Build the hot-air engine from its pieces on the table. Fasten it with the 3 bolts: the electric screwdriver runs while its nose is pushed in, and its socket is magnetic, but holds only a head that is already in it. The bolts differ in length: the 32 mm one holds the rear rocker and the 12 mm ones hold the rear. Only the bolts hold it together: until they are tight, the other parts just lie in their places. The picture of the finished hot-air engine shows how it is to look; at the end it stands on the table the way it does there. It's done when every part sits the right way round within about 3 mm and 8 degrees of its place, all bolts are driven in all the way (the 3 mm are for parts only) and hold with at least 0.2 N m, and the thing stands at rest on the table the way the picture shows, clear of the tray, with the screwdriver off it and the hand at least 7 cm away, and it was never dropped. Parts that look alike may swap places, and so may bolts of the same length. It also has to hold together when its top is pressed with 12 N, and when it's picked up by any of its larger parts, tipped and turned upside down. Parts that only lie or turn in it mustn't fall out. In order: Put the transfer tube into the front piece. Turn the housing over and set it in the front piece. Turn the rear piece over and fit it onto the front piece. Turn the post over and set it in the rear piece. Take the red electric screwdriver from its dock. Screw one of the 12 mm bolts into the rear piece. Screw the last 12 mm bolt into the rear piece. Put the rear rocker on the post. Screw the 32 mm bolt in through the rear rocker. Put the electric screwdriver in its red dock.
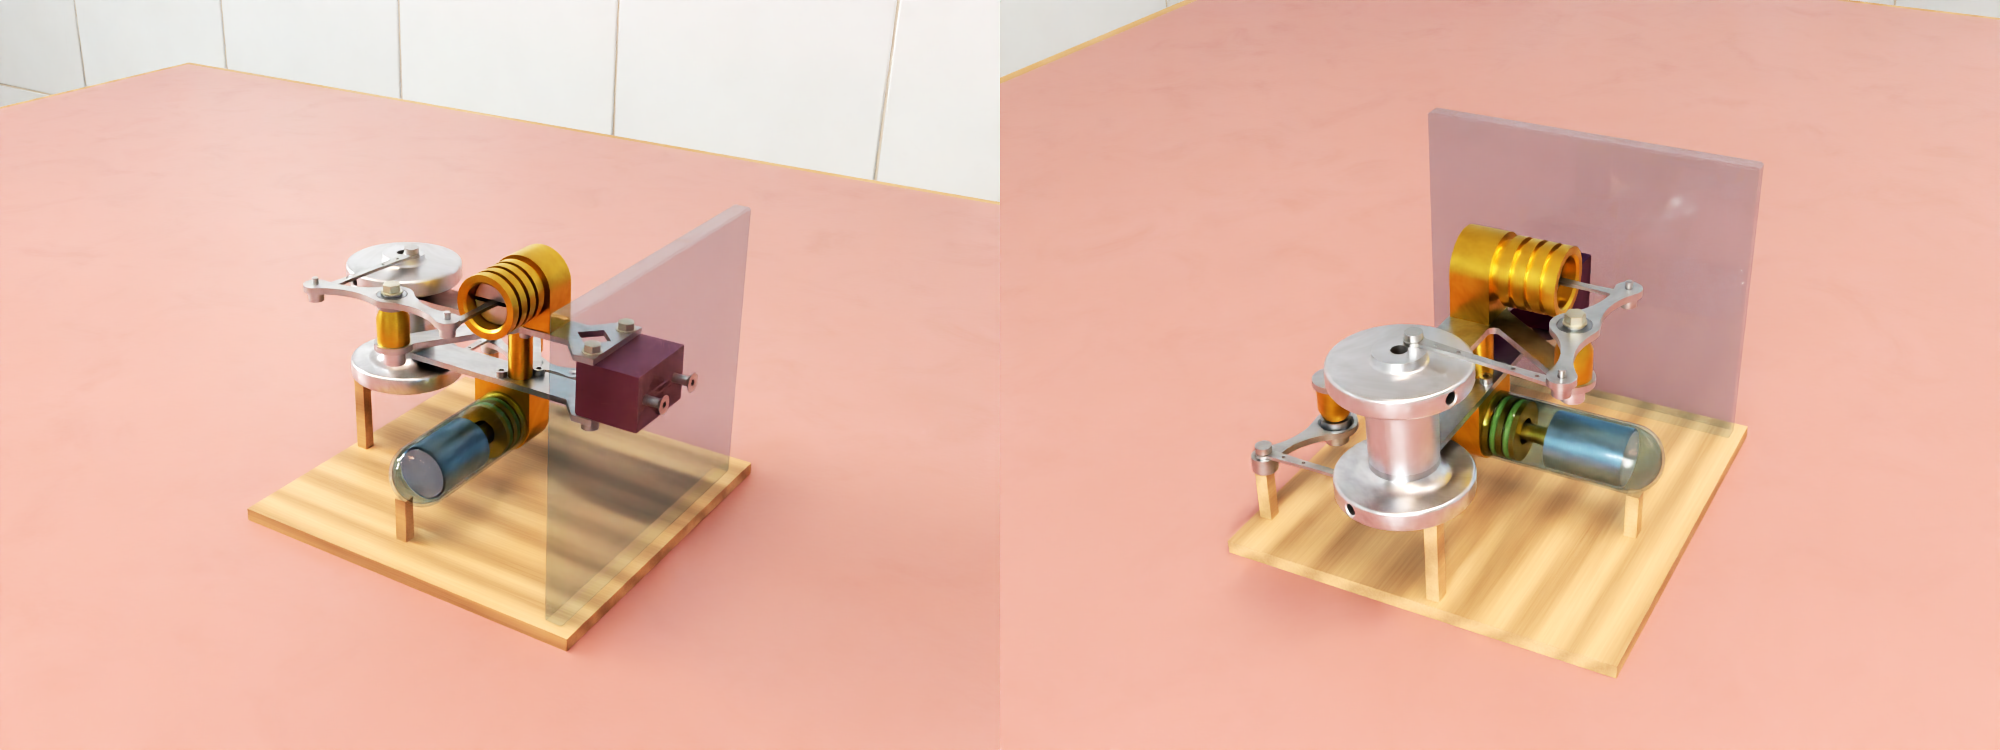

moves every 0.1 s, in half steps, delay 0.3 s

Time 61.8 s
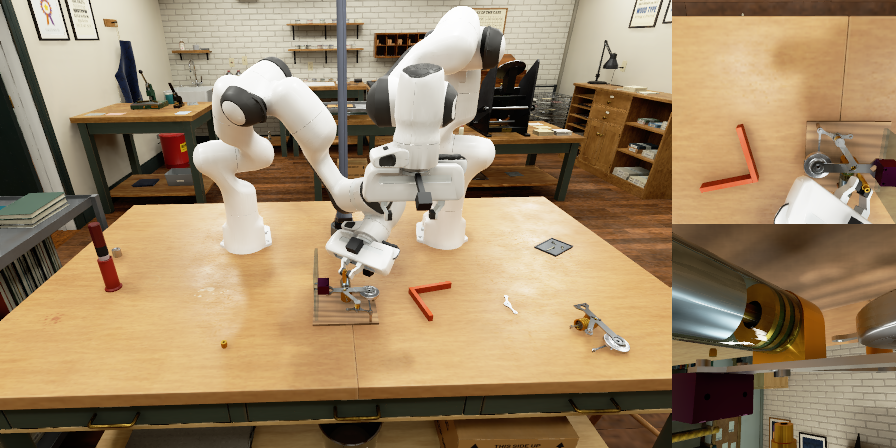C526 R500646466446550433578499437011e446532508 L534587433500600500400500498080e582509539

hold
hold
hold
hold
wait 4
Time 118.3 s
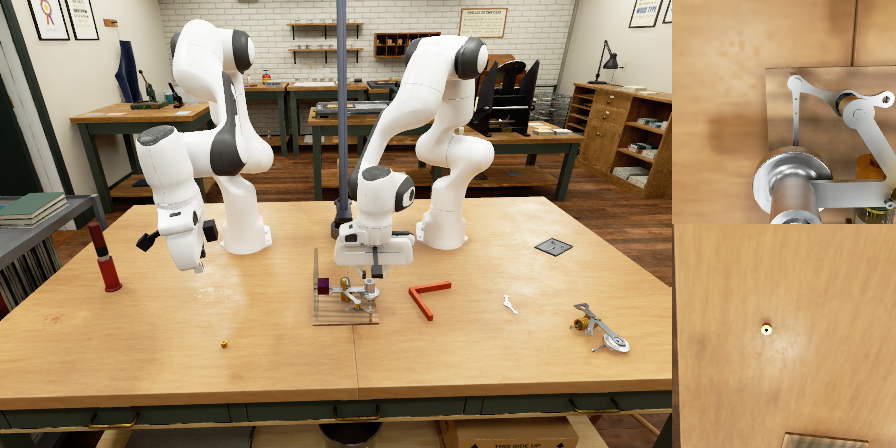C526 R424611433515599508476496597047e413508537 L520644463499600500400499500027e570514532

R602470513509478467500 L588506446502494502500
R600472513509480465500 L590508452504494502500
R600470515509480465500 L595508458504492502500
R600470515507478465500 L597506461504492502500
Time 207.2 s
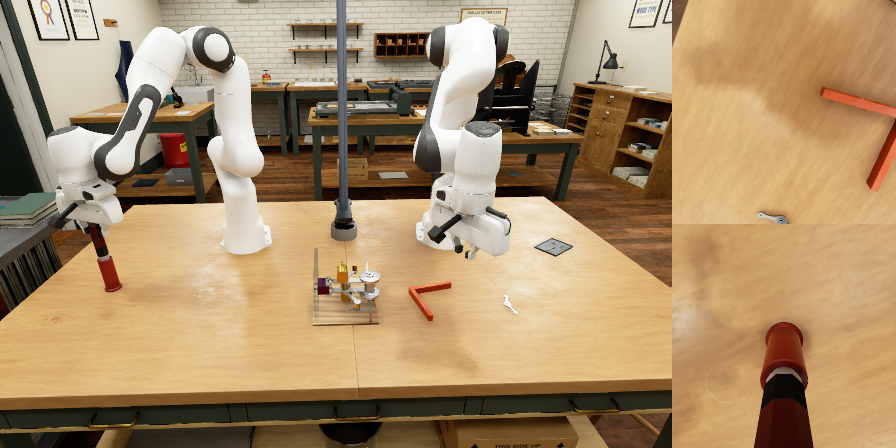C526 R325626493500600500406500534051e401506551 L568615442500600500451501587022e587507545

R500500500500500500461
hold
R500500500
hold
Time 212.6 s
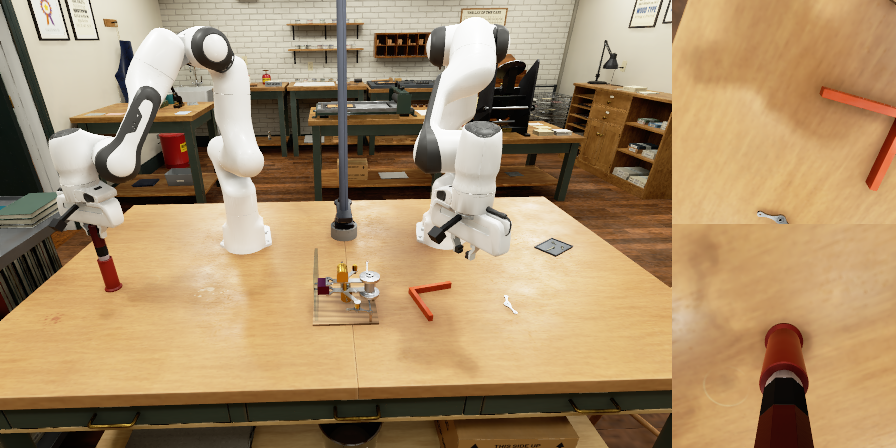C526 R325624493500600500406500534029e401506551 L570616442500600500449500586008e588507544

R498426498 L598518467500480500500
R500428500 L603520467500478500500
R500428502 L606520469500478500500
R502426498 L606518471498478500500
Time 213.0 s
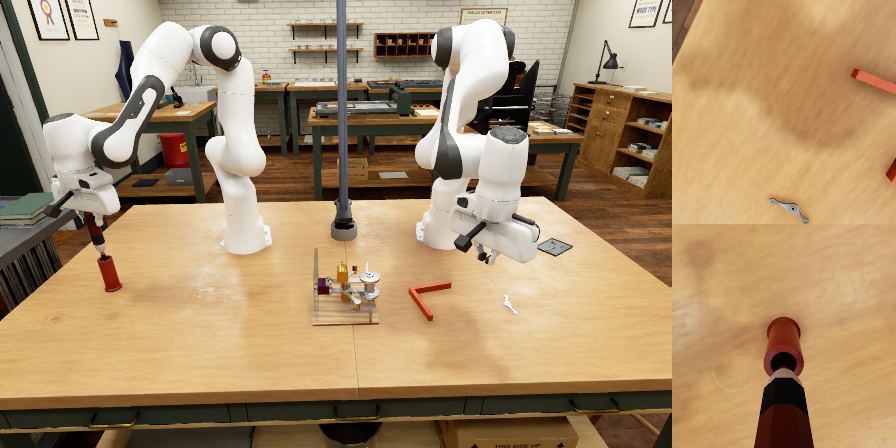C526 R324613493500600500406500534029e407505558 L585619437500600501440500580008e591508539

R502434476500498498500 L604518477498478500500
R502448450500494496500 L605518485500478500500
R505472419501488494500 L606518495500478500500
R507490399499486492500 L607518503500478498500
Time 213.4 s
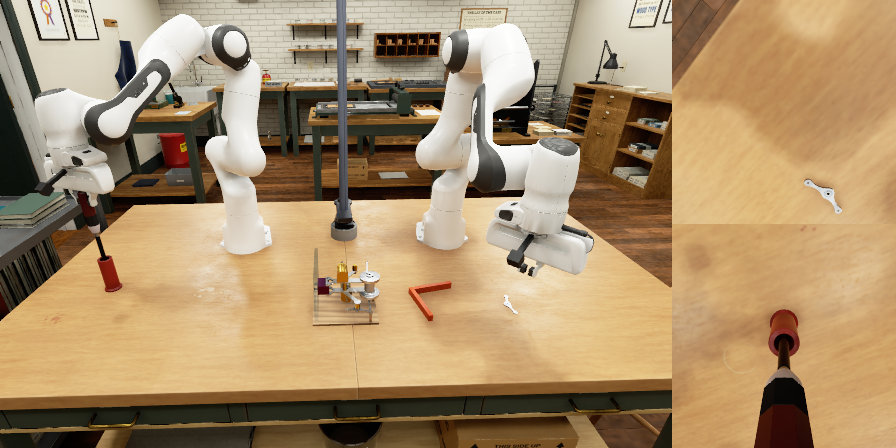C526 R325598492500600500406500534029e412505563 L607623431500600500428500570008e597511532

R512500390499486492500 L605520511498478498500
R517496394497486492500 L604522517498480500500
R531496395497484492500 L608520523500480500500
R543500398499484492500 L607520529500480500500
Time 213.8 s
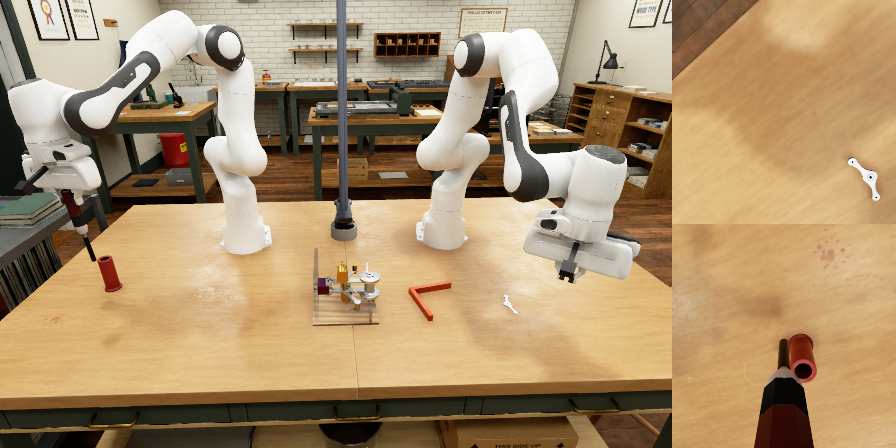C526 R326595473506600500403506525029e404506553 L628627431500600500418500558008e603513528

R556502403497486492500 L603520535500478498500
R563500412497486492500 L602520541500478498500
R569498420497486490500 L598518546500478500500
R576496425497486490500 L597516552500478500500
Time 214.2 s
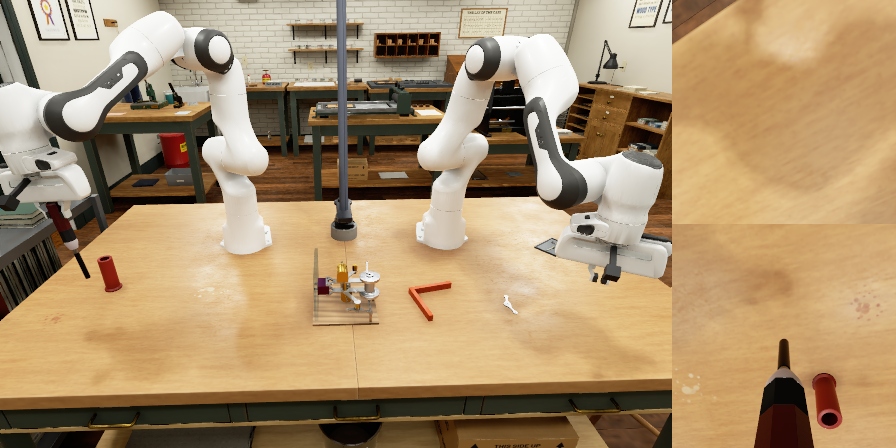C526 R334595452511599501402511514029e399508542 L651631436500600500411500545008e609515526

R580496433497486492500 L591518558500478500500
R587498438497486492500 L590520562500478498500
R589498444497486490500 L586518567500478498500
R592498448495486490500 L581518571500480500500
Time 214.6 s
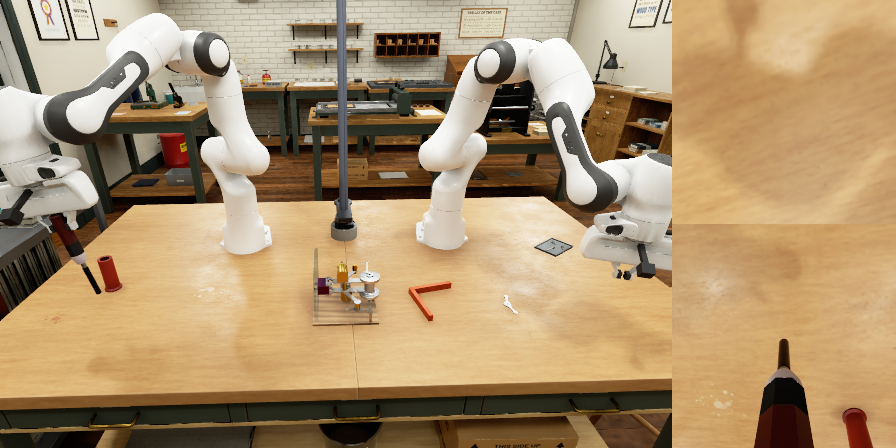C526 R352594434518598501402518503029e399510535 L673635448499600501404499528008e615517526

R596498455495486490500 L573518574500480500500
R601500461495486492500 L567520578500478500500
R606498469497486492500 L560518583500478498500
R608494474497486492500 L556520593500478500500
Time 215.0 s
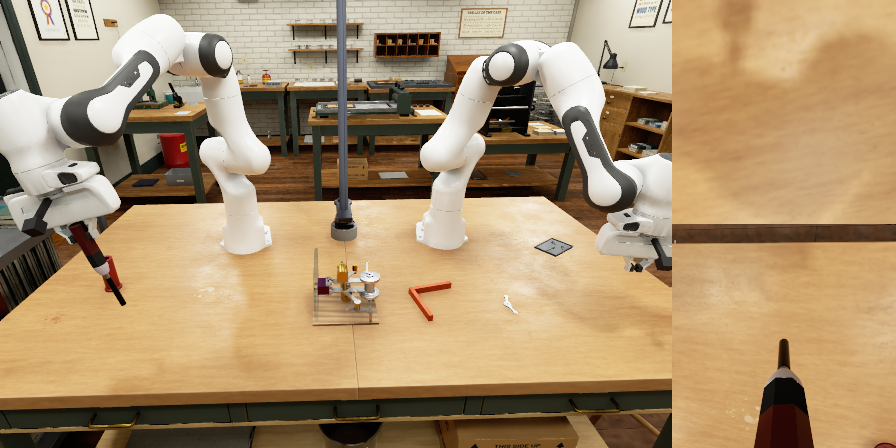C526 R369594425524597500403523493029e401510532 L688638461499600500401499516008e620518528

R607494479495486490500 L551518598500478500500
R605494481495488490500 L545518602500478500500
R607496487495488490500 L535518603500478498500
R612496490495486490500 L525522604500478500500
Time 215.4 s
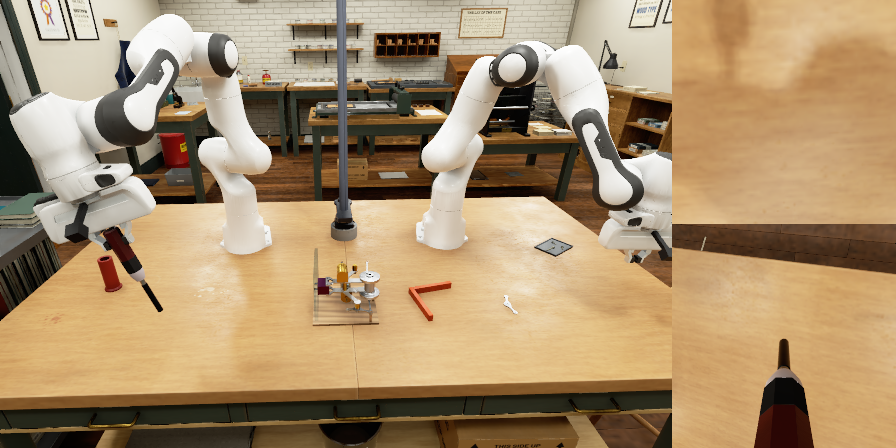C526 R391594419529596501406528483029e404510531 L700642480499600500400499500008e624518532

R610498494495486492500 L513522605500478500500
R608498495495488492500 L505524608502478500500
R608496495495488490500 L494522609502476500500
R606496495495486490500 L481522608502476500500
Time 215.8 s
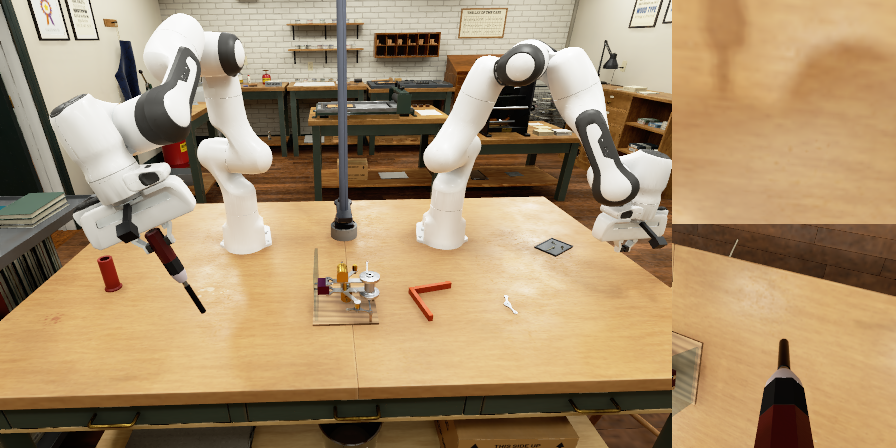C526 R414594417534594501410533473029e408510531 L705647501500600499401499484008e627517537

R608496495495486490500 L471518603500478500500
R608494497493488491500 L460516598500478500500
R610496498493488491500 L456516592500478500500
R608498500493488493500 L455516586502480500500
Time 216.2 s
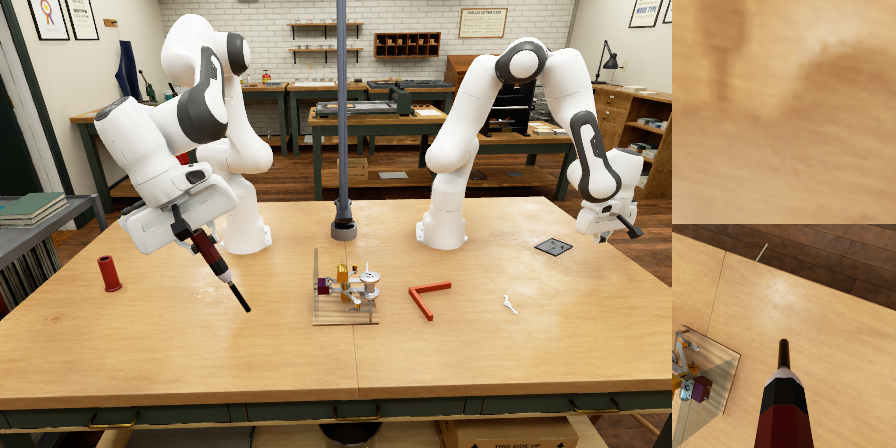C526 R439593415541591501415538463029e411510530 L701651526500600500406500466008e627515543

R609500504495488492500 L460516576502482502500
R609498508493486491500 L467512561500486502500
R610500516493486491500 L476508544500490500500
R608500521493488491500 L483506530500492500500
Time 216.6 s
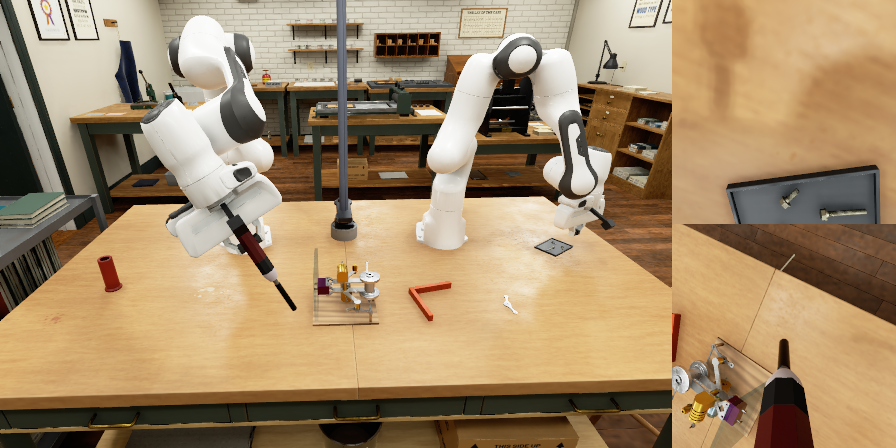C526 R462593416545589501421541454029e415511527 L693654543500600500412500453008e625513548

R605496527493488491500 L491504515
R601496531493488491500
R601496533493488491500
R602498537493488491500 L500502500
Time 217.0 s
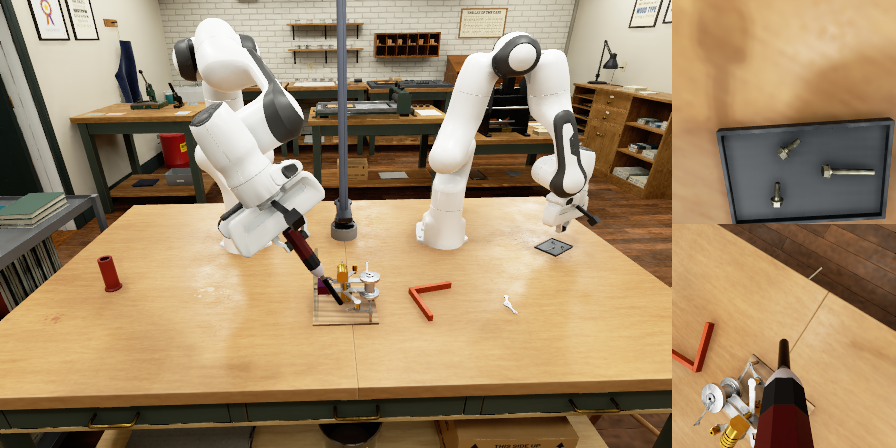C526 R484593420551586501429543445029e419512526 L689655548500600499414500449008e624513551

R600498539491488491500e512502497
R598498542491490491500
R594498544493490491500
R590498544493490491500
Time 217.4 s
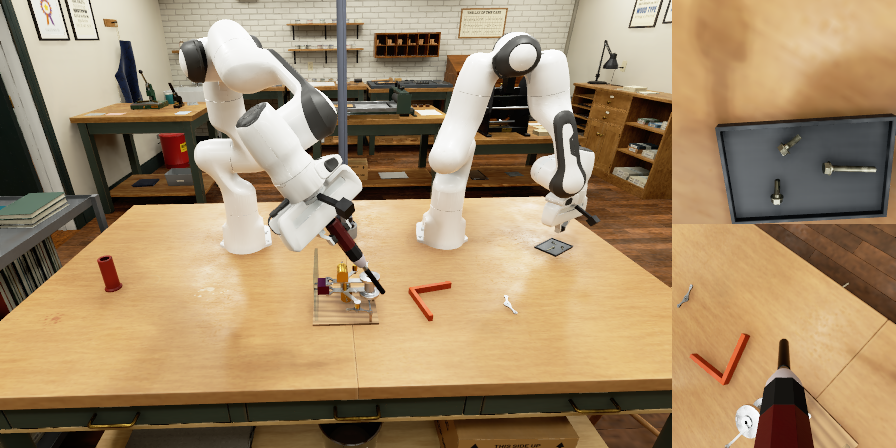C526 R502593427555583501435544437029e422512526 L689656548500600500414500449008e624513550

R578498537493490493500
R565496532493492495500
R546496522495496494500
R532498517498496496500
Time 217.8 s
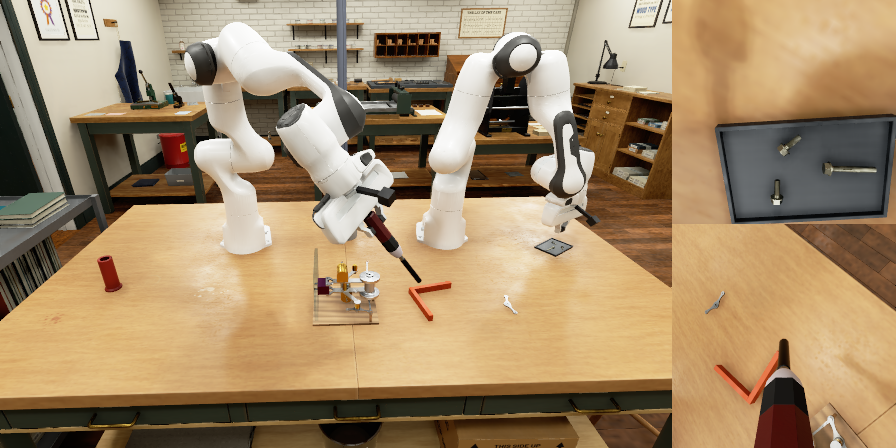C526 R521593436559580502443544431029e426513525 L689656548500600500414500449008e624513550

R515500507
hold
R500498500500500498500
hold
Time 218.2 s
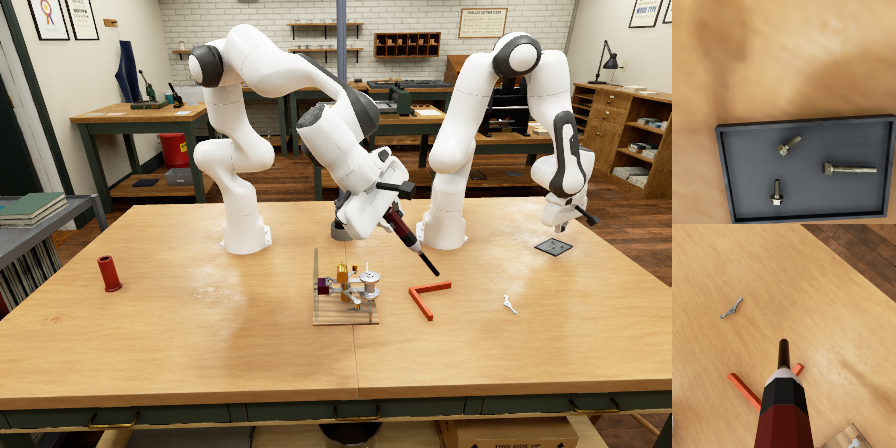C526 R528593439561579501446543428029e427514524 L689656548500600500414500449008e624513550

hold
hold
hold
R500498500
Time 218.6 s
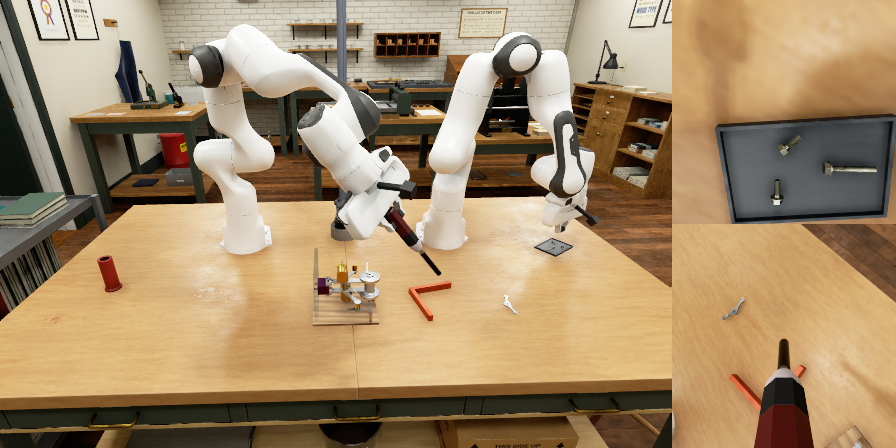C526 R528593439561579501446544428029e427514524 L689656548500600500414500449008e624513550

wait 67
L500510500
L500524502502502500500
L500534504502504500500
L502536504
L502536504500502500500
L502534504500502500500
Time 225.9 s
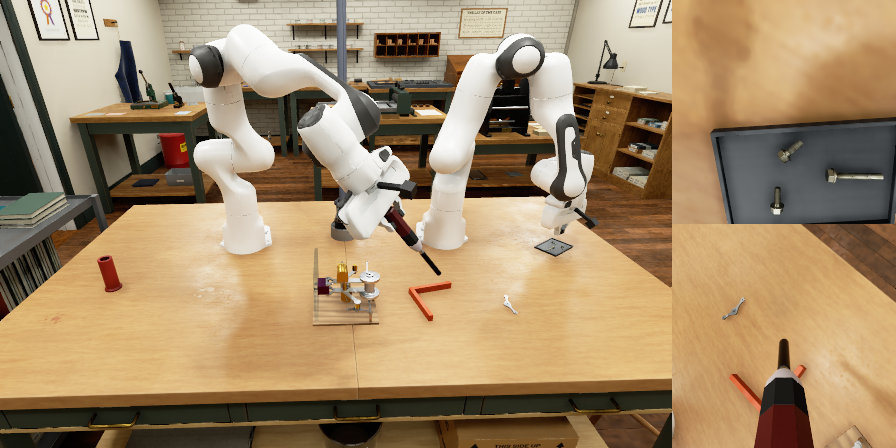C526 R528593439561579501446544428029e427514524 L690661549500600500413500450008e628515548

L502528502500502500500
L500522502
L500516500
L500510500500500500497
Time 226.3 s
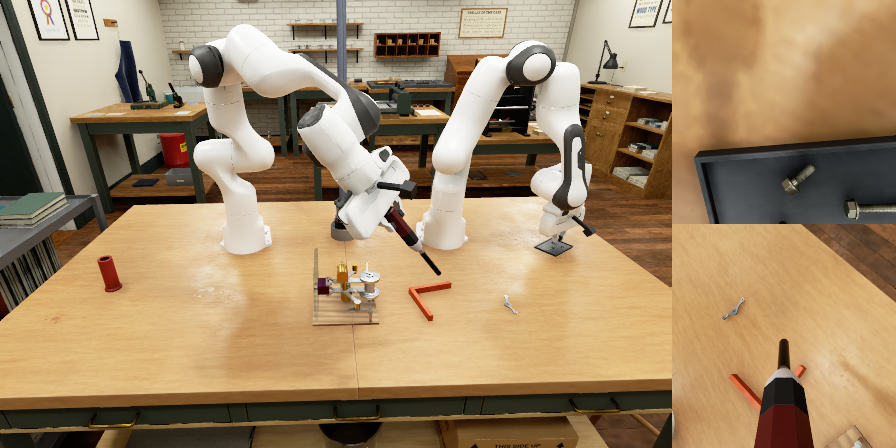C526 R528593439562579501446544428029e427514524 L690667549500600500413500451008e636519547

hold
hold
L500500500500500500497
hold
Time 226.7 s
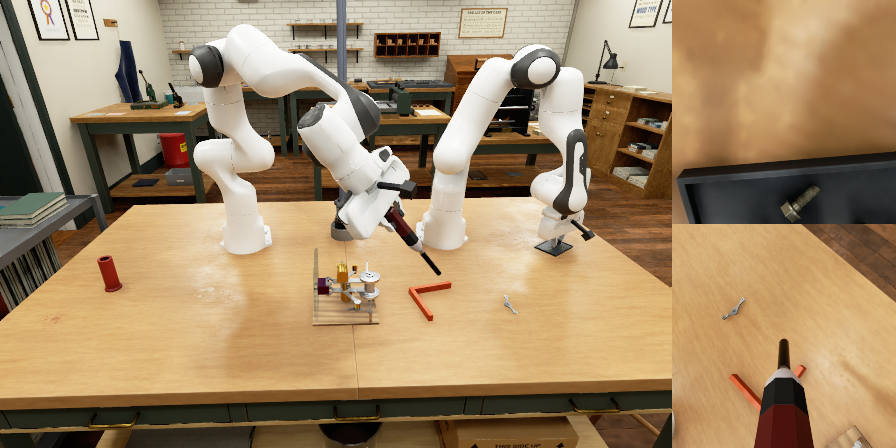C526 R528593439561579501446544428029e427514524 L690669549500600500413500452003e638521547

hold
L500500500500500500504
hold
hold
hold
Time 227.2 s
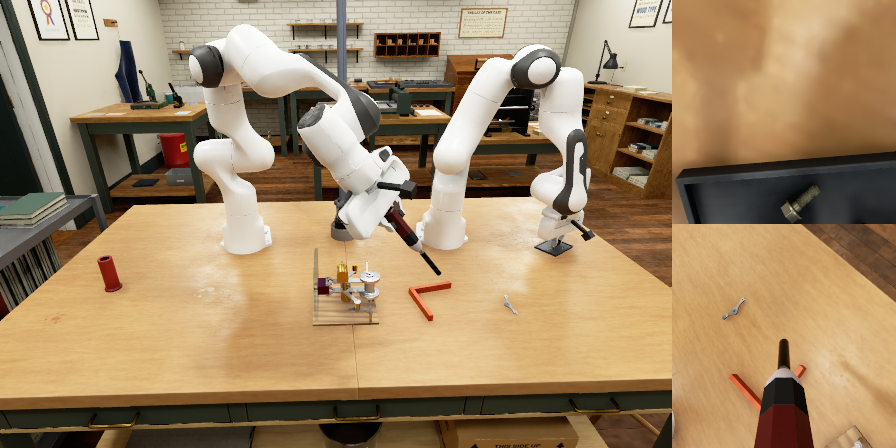C526 R528593439561579501446544428029e427514524 L690669549499600501413500451003e638521547

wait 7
Le503498516
hold
hold
hold
L500498502500500500490
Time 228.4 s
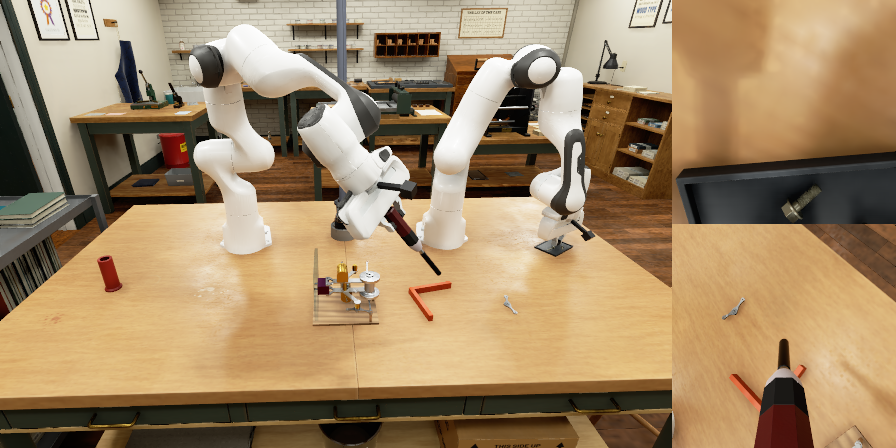C526 R528593439562579501446544428029e427514524 L690669550499600501413500451003e638521548

L500484500
L502468496
L516462475500496502500
L534468449501492506500
